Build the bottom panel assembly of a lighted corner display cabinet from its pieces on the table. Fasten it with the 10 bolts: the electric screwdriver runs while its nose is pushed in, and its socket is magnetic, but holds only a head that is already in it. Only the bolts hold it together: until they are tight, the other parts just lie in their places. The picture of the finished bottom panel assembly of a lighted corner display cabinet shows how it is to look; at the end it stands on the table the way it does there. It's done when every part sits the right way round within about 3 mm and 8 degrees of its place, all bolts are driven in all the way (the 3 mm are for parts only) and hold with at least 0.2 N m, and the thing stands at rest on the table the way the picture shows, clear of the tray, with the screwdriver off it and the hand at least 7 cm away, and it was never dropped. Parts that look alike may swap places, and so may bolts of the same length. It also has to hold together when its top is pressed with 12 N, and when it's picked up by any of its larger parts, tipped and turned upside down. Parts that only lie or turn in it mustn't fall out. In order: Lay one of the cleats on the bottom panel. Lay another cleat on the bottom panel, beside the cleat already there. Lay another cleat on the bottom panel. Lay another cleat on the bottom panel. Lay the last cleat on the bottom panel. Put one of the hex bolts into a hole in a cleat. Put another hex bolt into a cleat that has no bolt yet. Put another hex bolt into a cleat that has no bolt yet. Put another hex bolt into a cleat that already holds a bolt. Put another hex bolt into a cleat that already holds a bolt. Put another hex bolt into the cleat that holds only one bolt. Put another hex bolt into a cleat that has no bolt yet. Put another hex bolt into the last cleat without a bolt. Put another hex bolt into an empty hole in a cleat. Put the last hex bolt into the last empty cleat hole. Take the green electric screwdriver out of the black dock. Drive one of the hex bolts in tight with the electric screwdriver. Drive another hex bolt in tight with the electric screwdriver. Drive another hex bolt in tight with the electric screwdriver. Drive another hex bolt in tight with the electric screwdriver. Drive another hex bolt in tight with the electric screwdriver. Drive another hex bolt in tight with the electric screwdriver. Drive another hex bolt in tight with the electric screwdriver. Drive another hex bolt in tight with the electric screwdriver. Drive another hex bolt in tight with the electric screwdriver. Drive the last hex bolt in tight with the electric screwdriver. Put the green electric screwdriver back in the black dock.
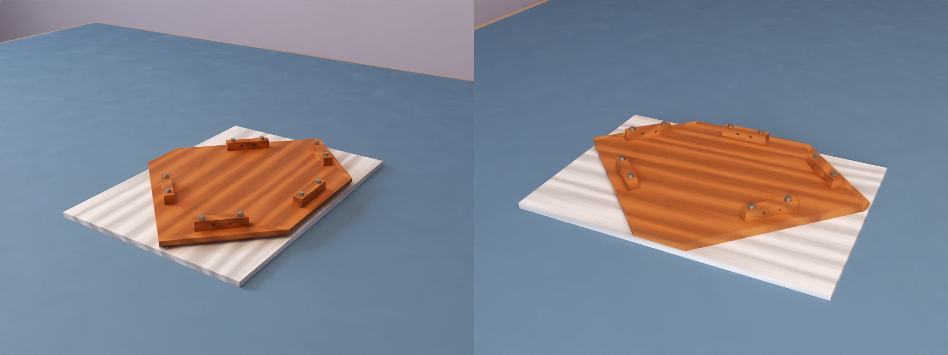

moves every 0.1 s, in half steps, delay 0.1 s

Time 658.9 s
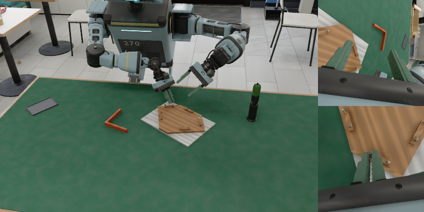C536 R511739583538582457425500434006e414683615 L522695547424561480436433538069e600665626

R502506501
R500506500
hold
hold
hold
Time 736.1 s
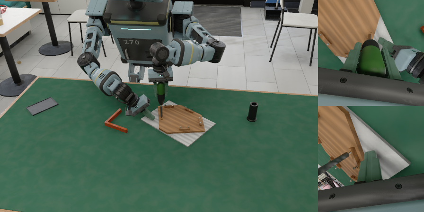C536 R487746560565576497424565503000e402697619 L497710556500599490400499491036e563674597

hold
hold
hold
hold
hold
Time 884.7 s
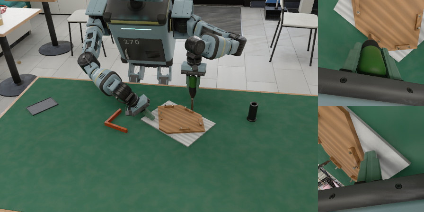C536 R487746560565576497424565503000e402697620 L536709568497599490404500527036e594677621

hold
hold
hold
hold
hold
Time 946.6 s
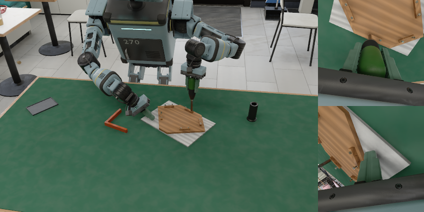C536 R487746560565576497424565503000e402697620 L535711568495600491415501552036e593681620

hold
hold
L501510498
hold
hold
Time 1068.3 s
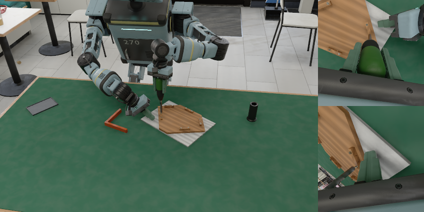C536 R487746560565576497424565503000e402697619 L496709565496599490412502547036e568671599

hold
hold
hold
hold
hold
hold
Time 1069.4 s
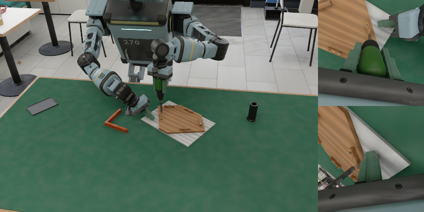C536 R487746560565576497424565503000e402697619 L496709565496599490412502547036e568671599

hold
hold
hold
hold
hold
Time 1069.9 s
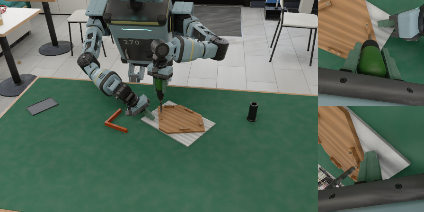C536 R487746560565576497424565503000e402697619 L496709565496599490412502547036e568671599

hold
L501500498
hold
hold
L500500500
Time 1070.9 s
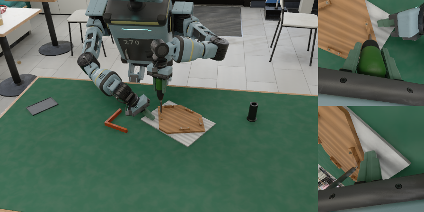C536 R487746560565576497424565503000e402697619 L496709565496599490412502547036e568671599

L500498500
L500498500
hold
L501500498
L501500496
hold
L501500498
L500500500
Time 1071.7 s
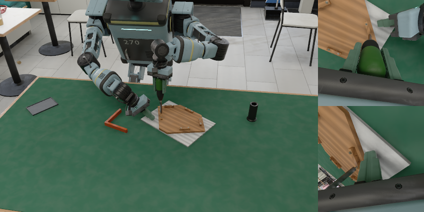C536 R487746560565576497424565503000e402697619 L496710565496599490412501547036e568672599

hold
L500500500
hold
hold
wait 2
Le489542501
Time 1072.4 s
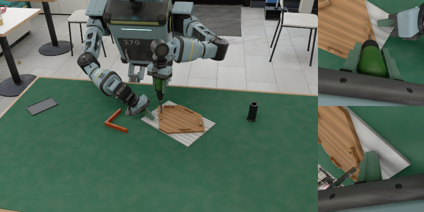C536 R487746560565576497424565503000e402697619 L496710565496599490412502547036e568672599

hold
L501502498
L500500500
hold
hold
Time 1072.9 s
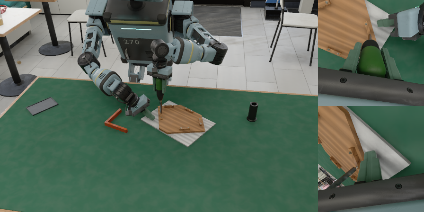C536 R487746560565576497424565503000e402697620 L496710566496599490412502547036e566677599

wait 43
L501500498e502494499
L501502498e504488499
L501504498
L502506499e506490502
L502508499
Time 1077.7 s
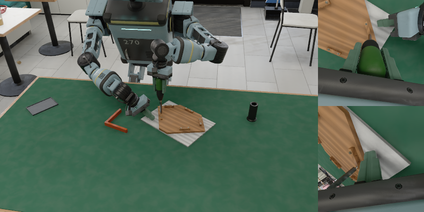C536 R487746560565576497424565503000e402697619 L496710565496599490412502547036e567675599

L501510498
L501512498
hold
L501510498
hold
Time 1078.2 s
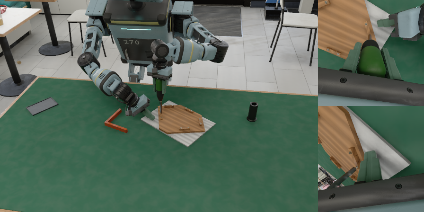C536 R487746560565576497424565503000e402697619 L496710565496599490412502547036e567674599

L501510498
hold
hold
L501510498
hold
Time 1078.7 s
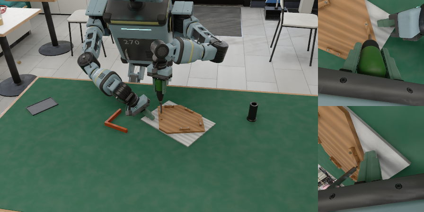C536 R487746560565576497424565503000e402697619 L496711565496599490412502547036e567674599

L501510498
hold
L501510498
L500510500
hold
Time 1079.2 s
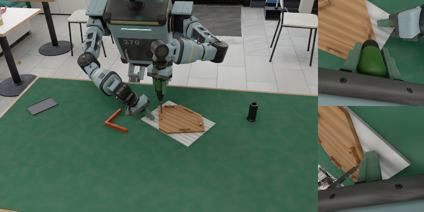C536 R487746560565576497424565503000e402697619 L496711565497599490412502547036e567675599

hold
L501510498
hold
hold
hold
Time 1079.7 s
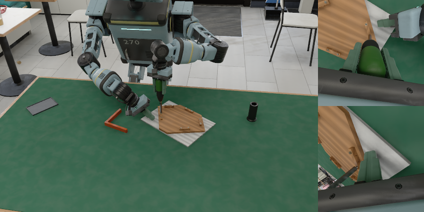C536 R487746560565576497424565503000e402697619 L496711565497599490412502547036e567675599

hold
hold
hold
hold
hold
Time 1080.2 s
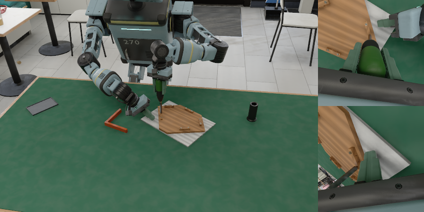C536 R487746560565576497424565503000e402697619 L496711565497599490412502547036e567675599

L502510499
hold
hold
L500510500
hold
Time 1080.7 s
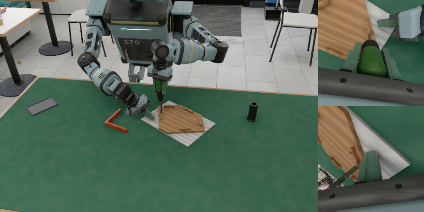C536 R487746560565576497424565503000e402697619 L496711565496599490412501547036e568675599

hold
hold
L501508498
hold
hold
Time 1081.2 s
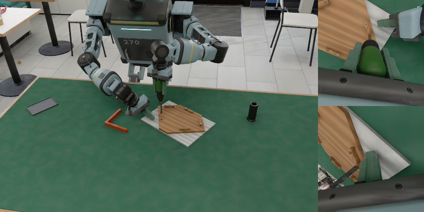C536 R487746560565576497424565503000e402697619 L496712566496599490412502547036e567675599

L500510500
hold
hold
hold
L501510498
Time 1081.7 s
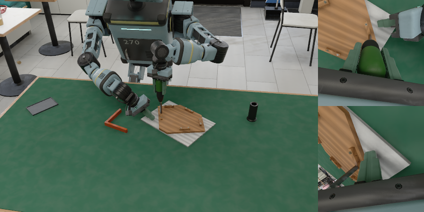C536 R487746560565576497424565503000e402697619 L496712566497599489412502547036e567675599

hold
hold
L502510501
hold
L500510500
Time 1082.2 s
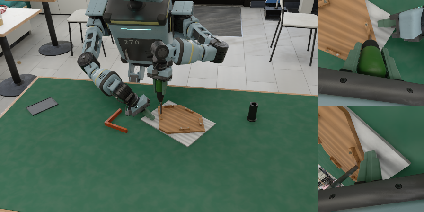C536 R487746560565576497424565503000e402697619 L496712565496599489411502546036e568675599

hold
hold
hold
hold
hold
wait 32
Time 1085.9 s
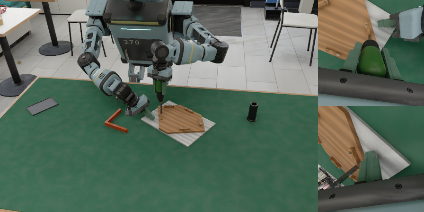C536 R487746560565576497424565503000e402697619 L496712566496599489412502547036e568675599

hold
hold
hold
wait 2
L500508500
L500504500502498501500
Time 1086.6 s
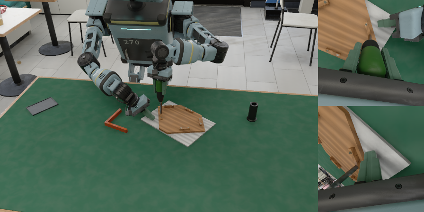C536 R487746560565576497424565503000e402697619 L496712566496599489412502547036e568675599

L500500500502496501500
L501498498502496501500
L501496498
L500494500500498500500
L500490500
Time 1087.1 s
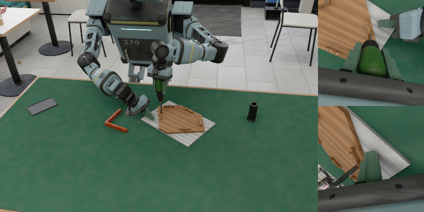C536 R487746560565576497424565503000e402697619 L496711565497599490411501545036e567675599

L500486500
L500486500
L499488498
L499488498
L501488498
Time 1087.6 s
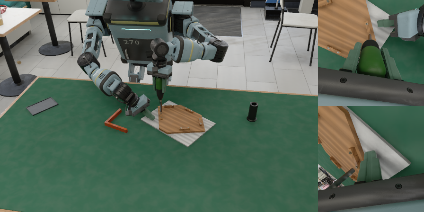C536 R487746560565576497424565503000e402697619 L496708565497599490410502544036e567674599

L501492498
hold
L500498500
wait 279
L504496499
R498506501 L515492498500498500500
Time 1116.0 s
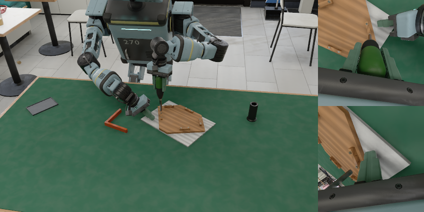C536 R487746560565576497424565503000e402697619 L496707565497599490410502544036e567673599

R493496502 L534488498500494500500
R487480500 L559480497500492500500
R486460504500500500514 L578474497500490500500
R486444512500500500508 L591474496502488501500
R483434522500500500517e457468495 L598474494502488501500
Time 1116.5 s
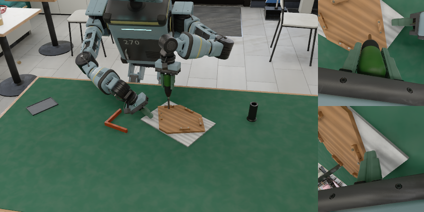C536 R485742560564577498423564503004e399695619 L508703564497599489408502539036e576671603

R484424533 L599474490500488500500
R485422542500500500521 L599474490500486500500
R487428542 L600476493500486500500
R489438536502498501518 L600474493500488500500
R492456527 L603476492500488500500
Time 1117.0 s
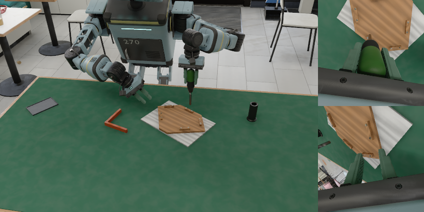C536 R480722569564577497423564503035e386687619 L535697562498599490404501528036e591668616

R495474517 L603478492500486500500
R500488508 L603480492500486500500
L602482494500486500500
L602484494500486500500
L603486492500488500500
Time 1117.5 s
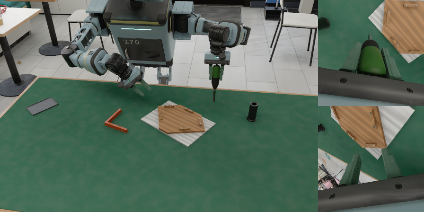C536 R479715573564577498423564503040e383684619 L564691560499599490401500515036e601666627

L603488490500488500500
L602490489500486500500
L597494492498488499500
L592496494498490499500e509490513
Re496494499 L581498495500494500500
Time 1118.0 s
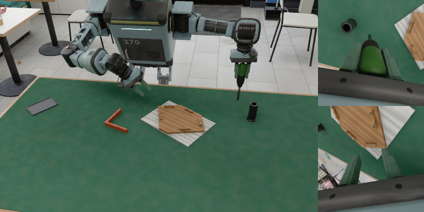C536 R479715573564577498423564503040e383684619 L592689558499599490400500503036e604665633

L566500497
L549508496
L534516498
L517526499
L504534501
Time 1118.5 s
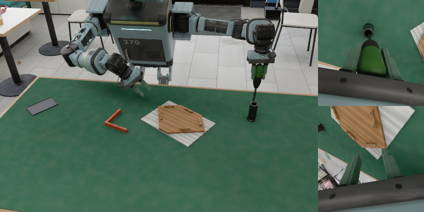C536 R479715573564577498423564503040e382684619 L609691557500600490400500501036e605664634

L499542502
L498548501500498500500
L498554499
L500556500
L499554502
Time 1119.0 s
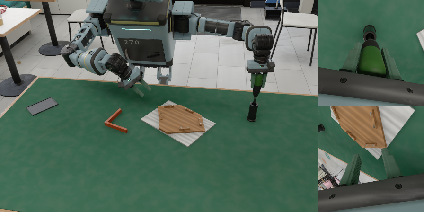C536 R479715573564577498423564503040e383684619 L610704557500599490400500500036e606667637

L498548501
L499534502
L500522500
L500512500
L499508502
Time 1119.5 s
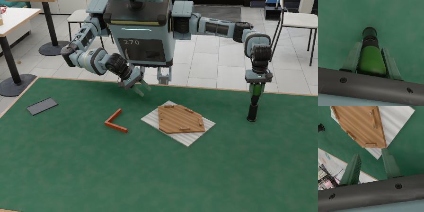C536 R479715573564577498423564503040e383684619 L610716557500599490400500500036e607669639

hold
hold
hold
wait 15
L499504502502500501526
hold
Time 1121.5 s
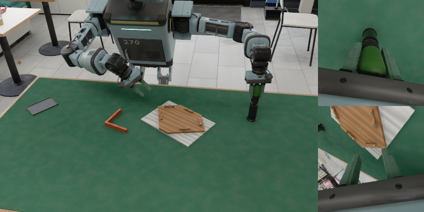C536 R479715573564577498423564503040e383684619 L610716557500599489400500500036e607669639

hold
hold
L500496500
L499488502
L501476502
